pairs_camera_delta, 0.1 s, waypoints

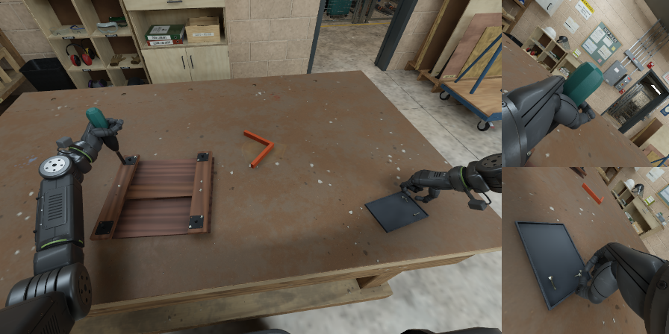R 475 89 670, 0 66 75, -77 -48 42, 4, tips 14 28 91, 15 51 92, 5 37 62, -8 34 56, -18 32 50. L -374 -134 653, 80 -45 40, 60 66 -45, 0, tips 12 -37 97, 18 -23 95, 6 -33 65, -8 -32 64, -19 -31 62. Base. Camera 589, 0 -66 -75

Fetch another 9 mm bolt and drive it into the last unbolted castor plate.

R: position x=-1 y=-2 z=+1 rotation rx=-0.1 ry=-5.8 rz=-6.7 grip=+1 thumb thumb_x=+0 thumb_y=+0 thumb_z=+0 index index_x=+0 index_y=+0 index_z=+0 middle middle_x=+0 middle_y=+0 middle_z=+0 ring ring_x=+0 ring_y=+0 ring_z=+0 little little_x=+0 little_y=+0 little_z=+0 | L: position x=-1 y=+3 z=+3 rotation rx=+0.2 ry=+0.6 rz=+0.3 thumb thumb_x=+11 thumb_y=-20 thumb_z=-9 index index_x=+4 index_y=+18 index_z=-17 middle middle_x=+0 middle_y=-1 middle_z=-6 ring ring_x=+0 ring_y=-2 ring_z=-9 little little_x=+1 little_y=-2 little_z=-12 | base forward=+0 left=+1 turn_left=+0.0
